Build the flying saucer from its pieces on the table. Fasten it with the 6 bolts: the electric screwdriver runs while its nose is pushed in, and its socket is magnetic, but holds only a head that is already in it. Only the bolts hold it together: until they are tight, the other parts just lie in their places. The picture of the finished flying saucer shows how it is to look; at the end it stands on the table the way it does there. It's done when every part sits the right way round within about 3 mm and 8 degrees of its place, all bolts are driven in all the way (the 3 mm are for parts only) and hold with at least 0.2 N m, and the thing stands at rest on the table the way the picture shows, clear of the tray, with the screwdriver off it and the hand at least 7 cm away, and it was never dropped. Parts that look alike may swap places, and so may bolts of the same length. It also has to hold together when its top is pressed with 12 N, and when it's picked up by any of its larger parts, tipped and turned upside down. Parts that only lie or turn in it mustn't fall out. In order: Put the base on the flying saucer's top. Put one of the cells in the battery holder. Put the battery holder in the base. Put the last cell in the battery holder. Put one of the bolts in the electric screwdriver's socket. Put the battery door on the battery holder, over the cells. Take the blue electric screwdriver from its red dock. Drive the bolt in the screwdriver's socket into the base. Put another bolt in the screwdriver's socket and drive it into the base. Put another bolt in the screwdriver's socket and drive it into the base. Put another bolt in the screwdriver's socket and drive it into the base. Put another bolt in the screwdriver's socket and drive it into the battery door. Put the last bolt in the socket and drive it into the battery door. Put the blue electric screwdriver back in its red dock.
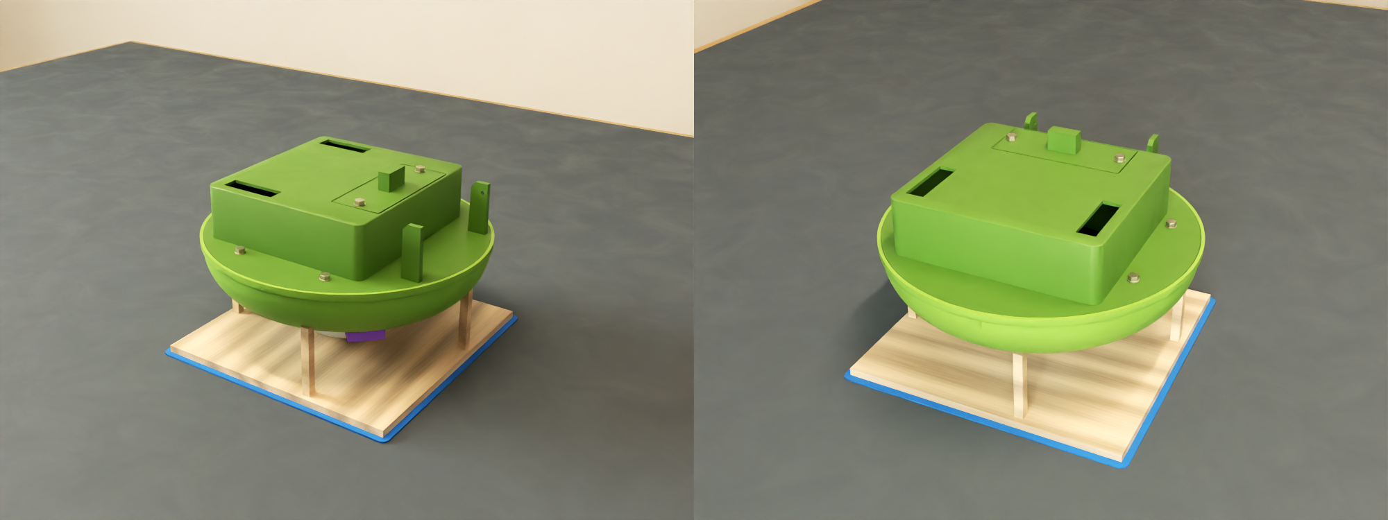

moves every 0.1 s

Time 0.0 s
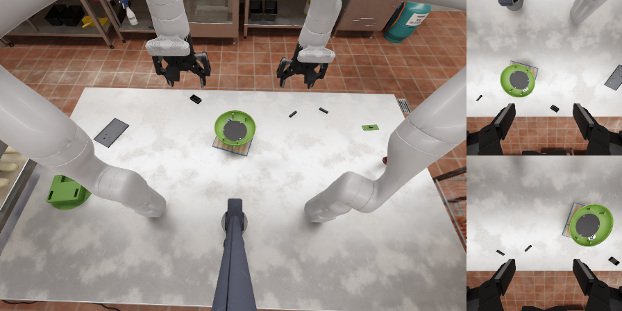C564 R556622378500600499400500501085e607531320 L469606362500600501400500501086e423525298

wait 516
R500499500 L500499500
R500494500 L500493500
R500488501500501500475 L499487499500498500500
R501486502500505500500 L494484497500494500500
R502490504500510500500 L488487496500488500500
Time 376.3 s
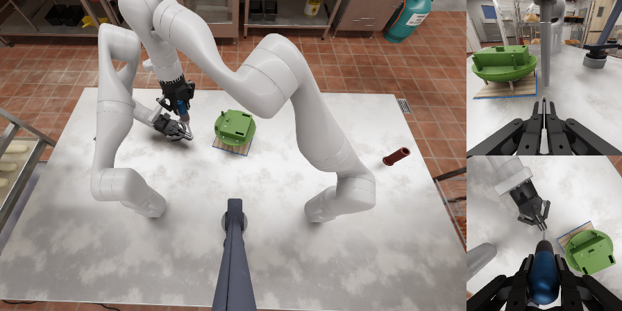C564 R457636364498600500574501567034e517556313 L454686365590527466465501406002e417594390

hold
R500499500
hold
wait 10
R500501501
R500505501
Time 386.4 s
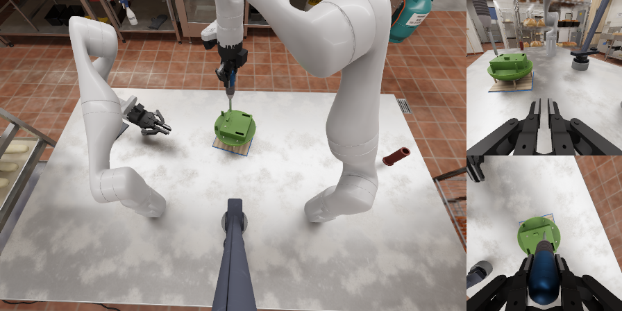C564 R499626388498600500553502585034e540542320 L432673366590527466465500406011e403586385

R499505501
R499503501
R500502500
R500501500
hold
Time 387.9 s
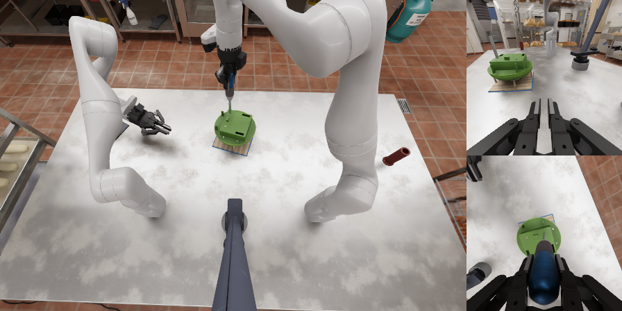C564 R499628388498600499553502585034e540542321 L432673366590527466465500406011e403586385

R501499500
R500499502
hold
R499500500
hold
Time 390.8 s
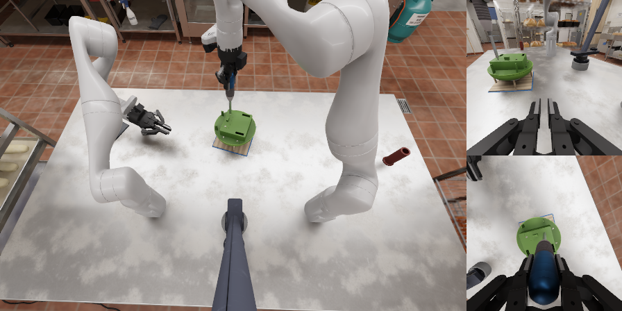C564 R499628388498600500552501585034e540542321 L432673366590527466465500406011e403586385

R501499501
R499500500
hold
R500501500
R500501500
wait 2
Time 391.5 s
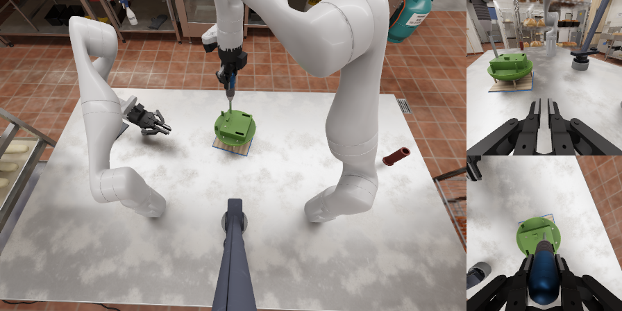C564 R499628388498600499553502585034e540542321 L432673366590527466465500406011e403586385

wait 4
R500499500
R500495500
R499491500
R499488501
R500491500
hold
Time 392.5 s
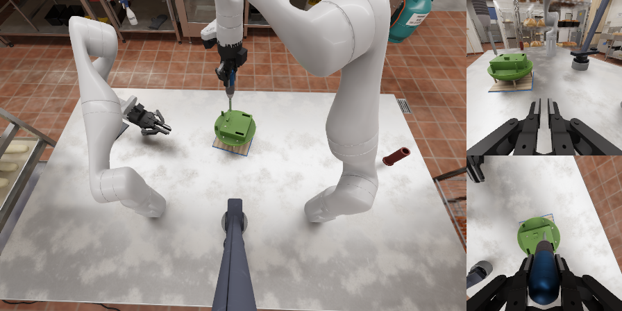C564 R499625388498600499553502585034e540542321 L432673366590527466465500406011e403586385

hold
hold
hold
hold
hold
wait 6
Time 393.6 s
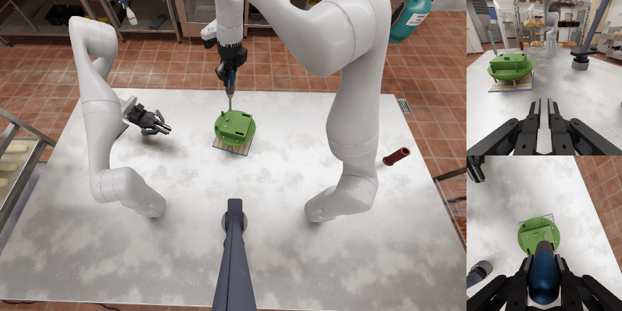C564 R499625388498600499553502585034e540542321 L432673366590527466465500406011e403586385

hold
hold
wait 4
R500501501
R500503501
R500505500
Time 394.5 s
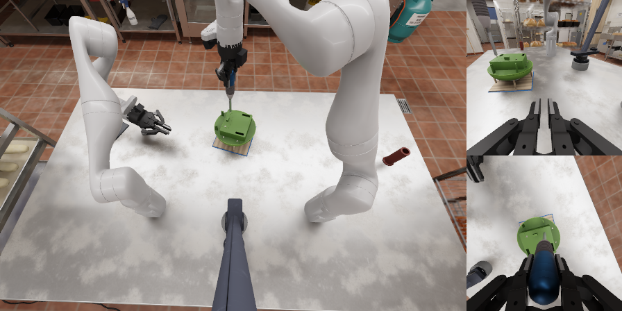C564 R499626388498600499553502585034e540542321 L432673366590527466465500406011e403586385

R499505499
R499503500
R499502500
R500501500
hold
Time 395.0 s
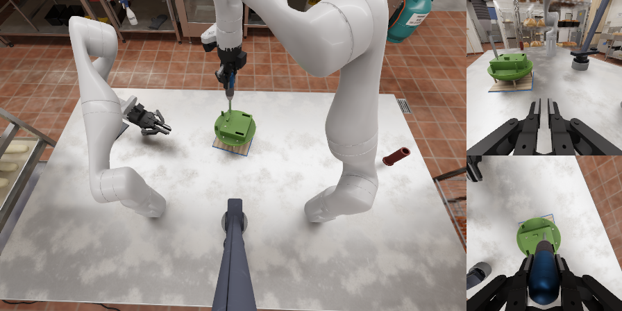C564 R499628388498600499553502585034e540542321 L432673366590527466465500406011e403586385

R501500499
R501499499
hold
R500499501
hold
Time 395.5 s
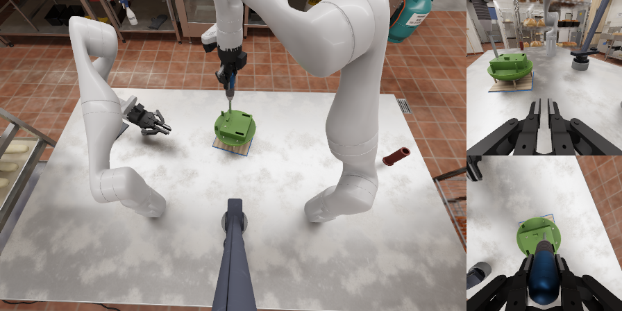C564 R499628388498600499552502585034e540542321 L432673366590527466465500406011e403586385

R499499501
R499499500
R499499499
R501500498
Re497500497
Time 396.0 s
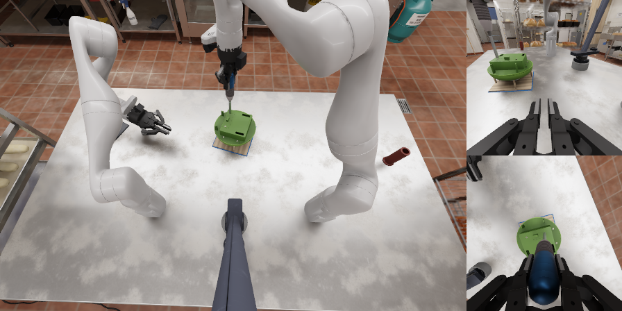C564 R499628388498600499553502585034e540542321 L432673366590527466465500406011e403586385

R501499500
R500499501
hold
R500500501
hold
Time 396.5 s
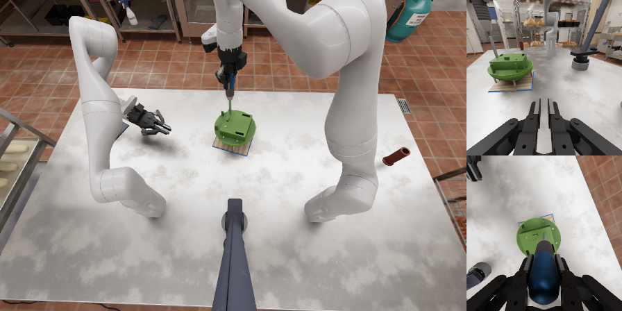C564 R499628388498600500553502585034e539542320 L432673366590527466465500406011e403586385

R501500500
hold
hold
R500499500
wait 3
R500501500
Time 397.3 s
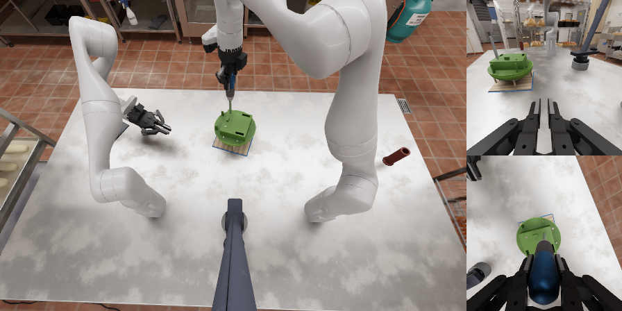C564 R499629388498600499553502585034e539542320 L432673366590527466465500406011e403586385

R500503500
R500505500
R500505500
R500506500
R500507500
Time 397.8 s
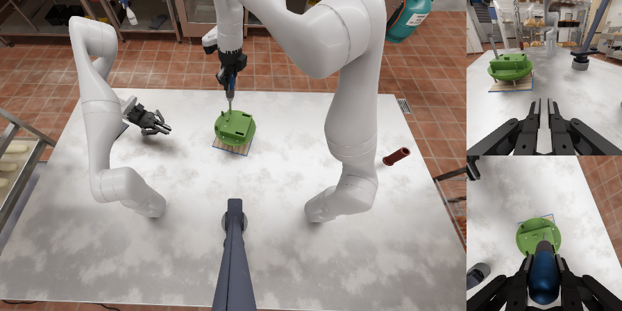C564 R499630388498600499553502585034e539542320 L432673366590527466465501406011e403586385

hold
hold
hold
hold
hold
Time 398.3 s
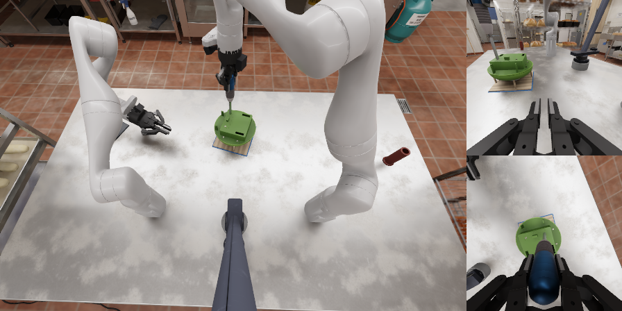C564 R499630388498600499553502585034e539542321 L432673366590527466465501406011e403586385

hold
R500505500
hold
R499506500
hold
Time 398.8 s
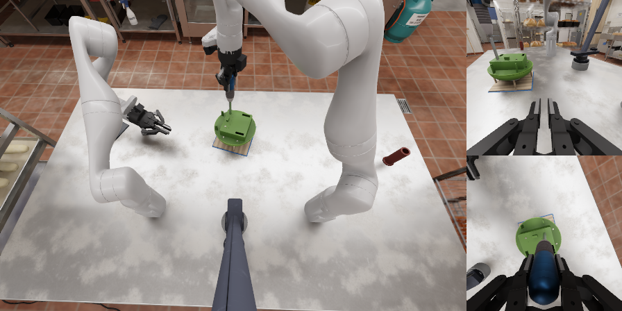C564 R499630388498600499553502585034e539542321 L432673366590527466465500406011e403586385

hold
hold
hold
R500505500
hold
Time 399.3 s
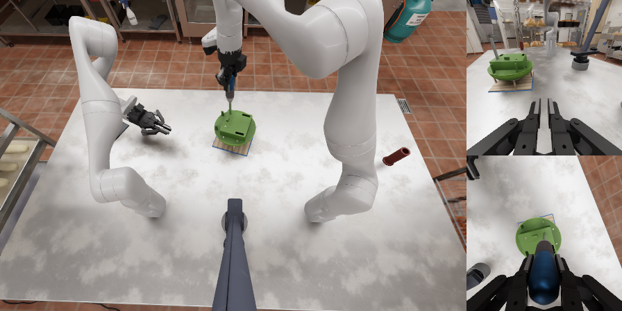C564 R499631388498600499552502585034e539543321 L432673366590527466465501406011e403586385

hold
hold
R500506499
hold
hold
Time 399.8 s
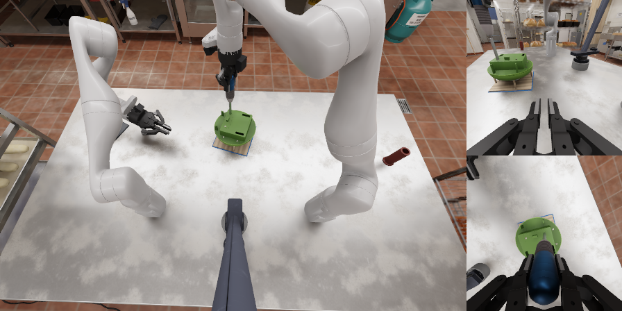C564 R499631388498600500553501585034e539542321 L432673366590527466465501406011e403586385

R500505500
hold
R500506501
hold
hold
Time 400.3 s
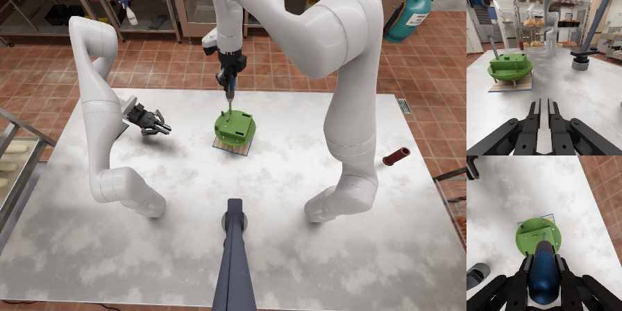C564 R499631389498600499552502585034e539543321 L432673366590527466465500406011e403586385

hold
R500505499
hold
hold
hold
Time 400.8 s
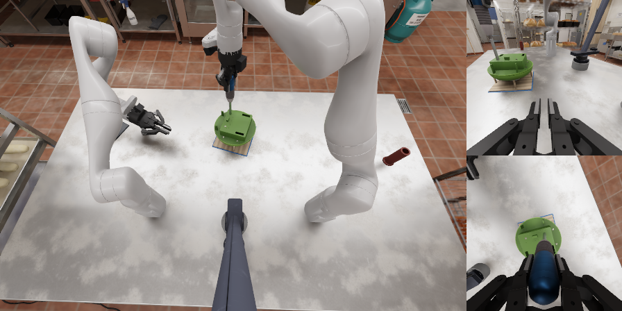C564 R499631388498600499553502585034e539542321 L432673366590527466465501406011e403586385

hold
hold
hold
hold
hold
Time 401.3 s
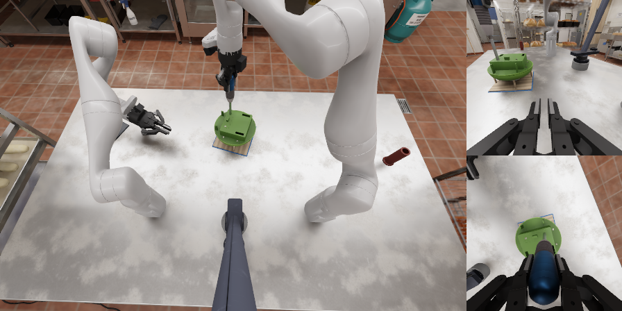C564 R499631388498600499553502585034e539542321 L432673366590527466465501406011e403586385

hold
hold
hold
R501505500
hold
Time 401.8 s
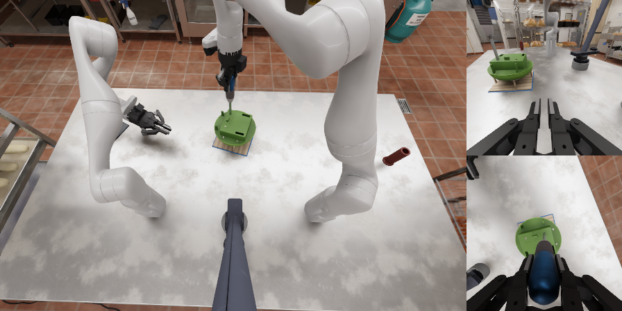C564 R499631388498600500552502585034e539542321 L432673366590527466465501406011e403586385

hold
hold
R500502500
R499498500
R499494500
R500489500
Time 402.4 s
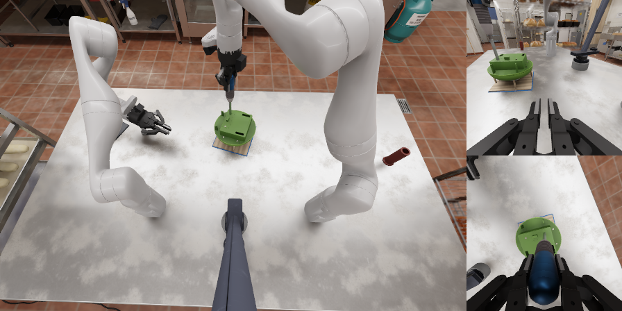C564 R499630388498600499553501585034e539542321 L432673366590527466465500406011e403586385

R500479500
R500471500
R500477500
R500484499
R500490499
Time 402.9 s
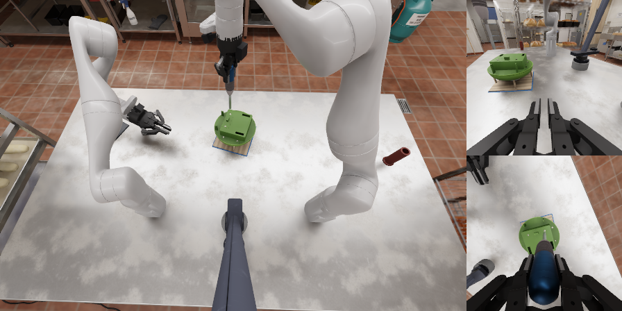C564 R499620388498600500553501585034e541542321 L432673366590527466465500406011e403586385

hold
R500498500
hold
hold
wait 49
R500497500
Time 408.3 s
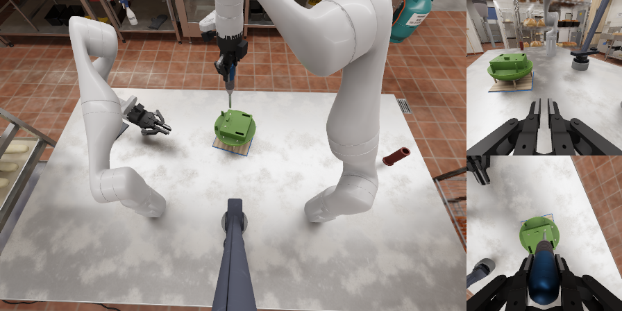C564 R499619388498600499553502585034e541542321 L432673366590527466465500406011e403586385

R500491500
R502484500
R507478498
R516479496
R528485493
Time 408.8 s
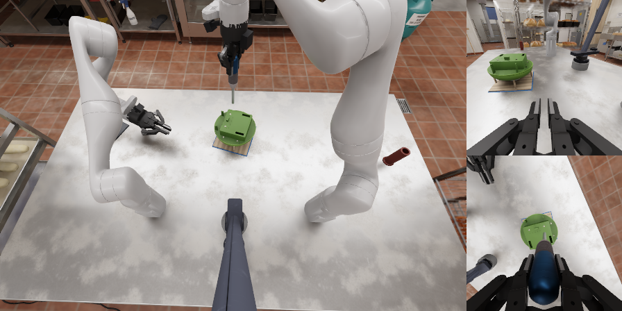C564 R504611387498600500552501585034e544540320 L432673366590527466465500406011e403586385

R539494490
R544499489e527483478
R546501488
R547502488
R548502488
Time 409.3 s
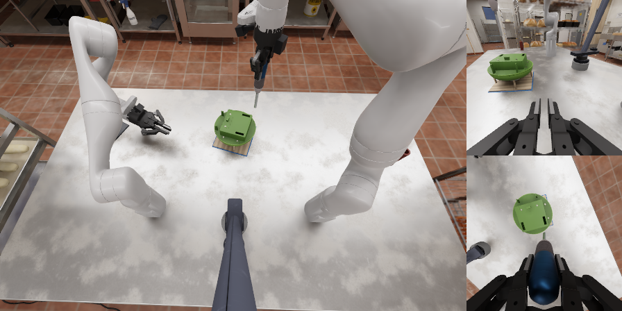C564 R528611381498600500553502585034e559531310 L432673366590527466465501406011e403586385

R548502489
R548502488
R547502488
R546502489
R545501489
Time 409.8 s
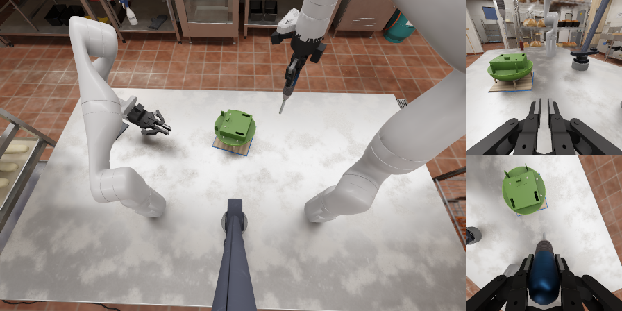C564 R553613376498600500552502585034e575526301 L432673366590527466465501406011e403586385

R546501488
R547502488
R547502489
R547502490500499499500
R546501489
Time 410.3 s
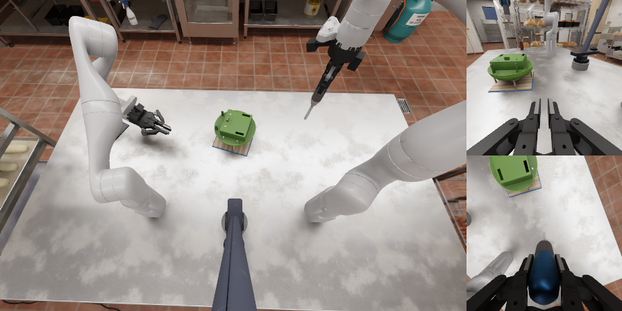C564 R577615370498600500552501586034e586525293 L432673366590527466465500406011e403586385

R547501488
R547501488
R546502488
R546501489
R546502488
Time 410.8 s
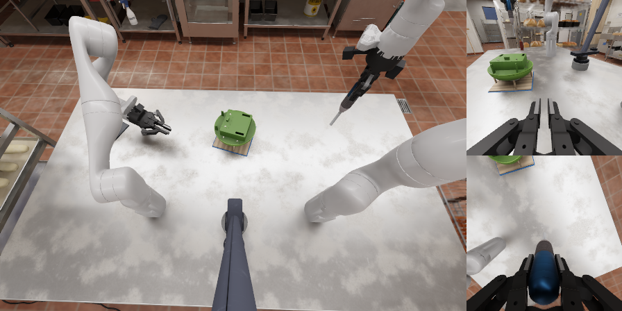C564 R602616364498600500552501586034e592525287 L432673366590527466465500406011e403586385

R547503487
R547503488
R548502489
R547502490
R545502489
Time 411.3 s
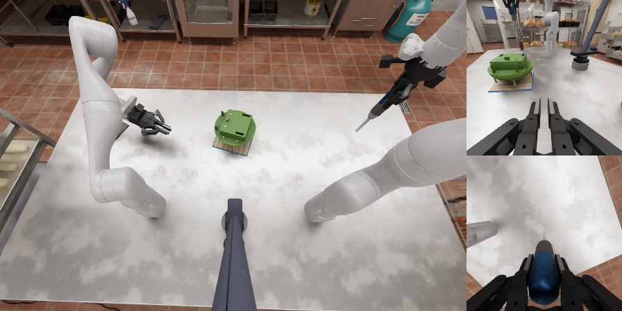C564 R627618359498600500552501586034e590525290 L432673366590527466465500406011e403586385

R543502489e488501527
R542502489
R543502489
R545501489
R544503490
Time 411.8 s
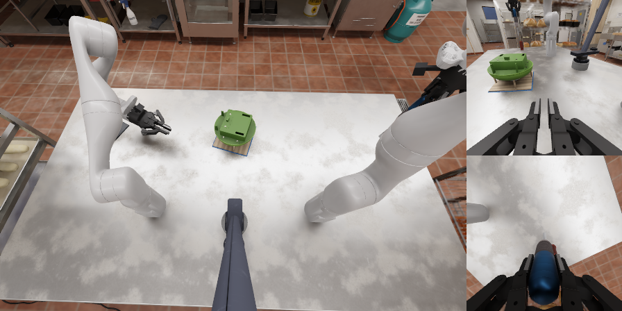C564 R649619353498600500552501586034e585527308 L432673366590527466465501406011e403586385

R547503489
R548503487
R547502487
R545505488
R541508489e530513526
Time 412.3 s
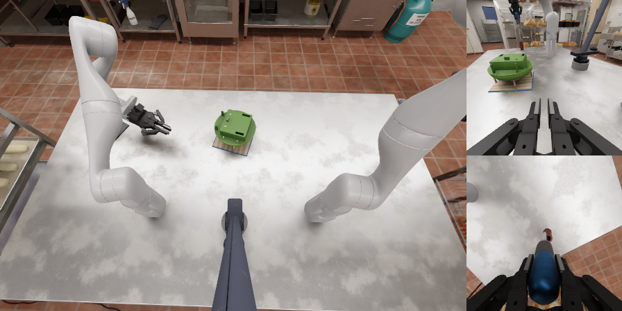C564 R674622347498600500552501586034e597532327 L432673366590527466465500406011e403586385

R530514493
R519519496500500499500
R509519499
R504515499
R501508500
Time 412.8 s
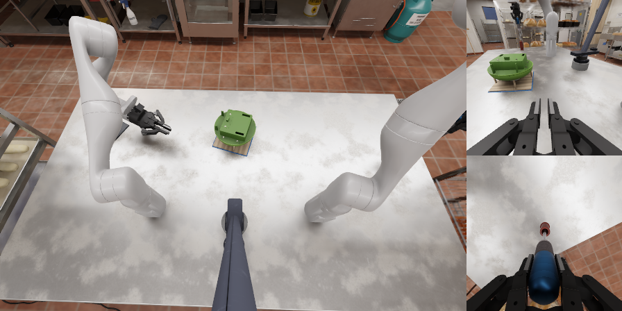C564 R681630346498600500551501586034e605537335 L432673366590527466465500406011e403586385

hold
hold
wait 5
R499500500
R499505501500499500500
R499510502
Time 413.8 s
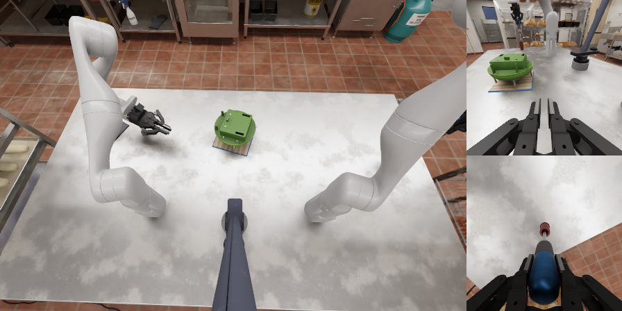C564 R681632346499600500551501586034e605537335 L432673366590527466465501406011e403586385

R500517501
R500521500e504506509
R500527500
R500530500
R500531500
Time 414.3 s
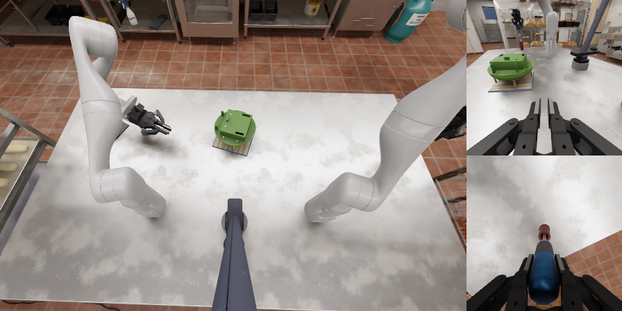C564 R681645346498600500551501586034e607540339 L432673366590527466465500406011e403586385

R500528499
R500520499e506507509
R501514499
R500509500
R500507500
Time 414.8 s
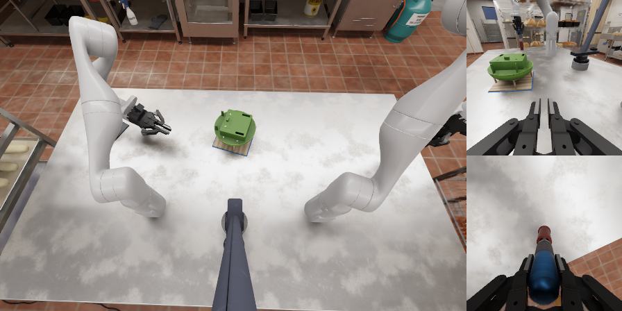C564 R681656346499600500551501586034e610543343 L432673366590527466465500406011e403586385

R499506500
R499506500
hold
hold
hold
hold
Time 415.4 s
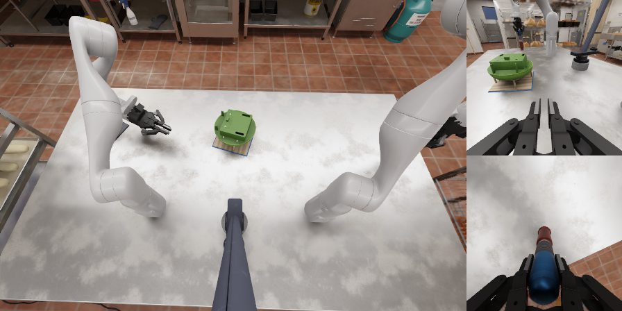C564 R681658346499600500551501586034e611543344 L432673366590527466465500406011e403586385

hold
R500500500500500501521
hold
hold
hold
R500499500
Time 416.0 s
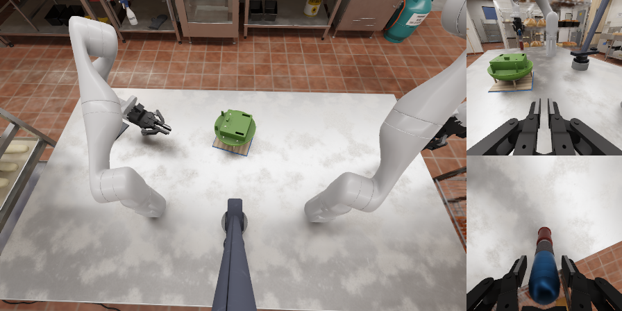C564 R681658346498600500551501586055e611543344 L432673366590527466465501406011e403586385

R500494501
R500486501
R501477500
R500471498
R500467499e491492490
